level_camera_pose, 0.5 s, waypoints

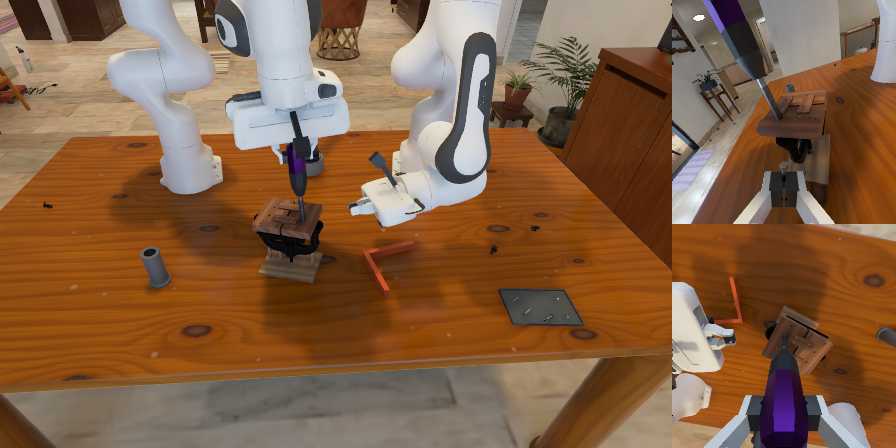R -70 356 642, 5 100 4, -97 6 -26, 32. L 48 508 682, -97 17 -20, -14 31 94, 2. Camera 669, 1 63 78, 100 -1 0
R482589411505600504403506474032 L512627421403517480486531594002

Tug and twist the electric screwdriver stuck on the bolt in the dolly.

R482589410506600504404507474022 L507627412401513496504556583000
